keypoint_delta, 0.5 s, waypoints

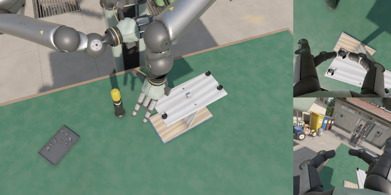R 38 485 588, 82 0 57, 50 -47 -73, 30, tips 0 -25 129, 23 102 129, 0 23 131, -23 102 129. L 39 679 368, -2 100 1, 60 0 80, 27, tips 0 25 129, 23 -89 140, 0 -20 130, -23 -85 142. Base. Camera 1634, 2 87 49, 100 -2 0

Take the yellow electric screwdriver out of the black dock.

R500500500498503503502498497t500500500i500500501m500501500r500500500 L500477501t500499501i500492494m500499501r500483488 B500500500
